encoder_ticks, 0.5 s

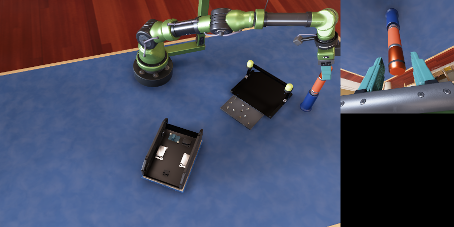R joints -45 56 41 36 -62 88 -15, 340 553 221, 18 32 -93, -85 52 2, 52. Camera 962 -178 1086, -55 15 -82, 26 97 0
1531,2683,2519,2460,1344,3048,1873,52

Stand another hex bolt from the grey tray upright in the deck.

1541,2642,2518,2481,1351,3075,1864,52
